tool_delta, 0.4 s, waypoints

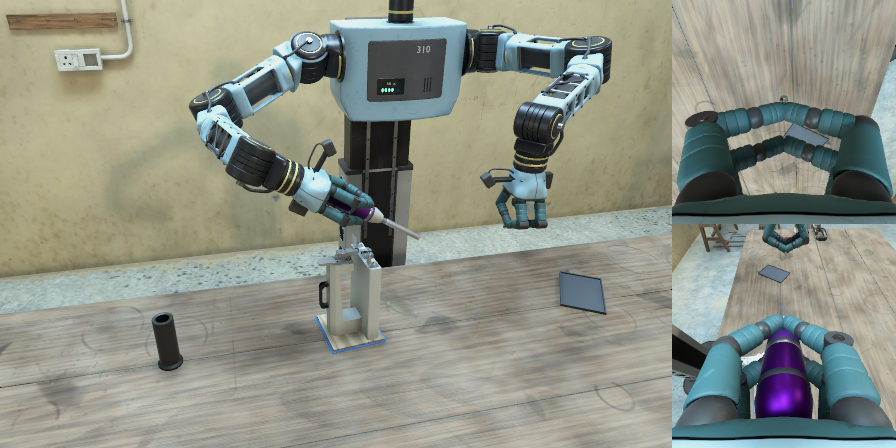R 46 409 843, 85 49 17, 20 0 -98, 0, tips 20 -7 130, 19 5 131, -19 7 129, -19 -8 129. L 360 484 901, -2 100 0, -14 0 99, 0, tips 19 4 108, 19 -5 108, -19 -5 109, -19 5 109. Base. Camera 709, 0 46 89, 100 0 0

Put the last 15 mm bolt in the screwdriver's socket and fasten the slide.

R487505515499537500500t499508496i500485492m500490496r500511495 L591496465500501498500t500494495i500510492m500512490r500489491
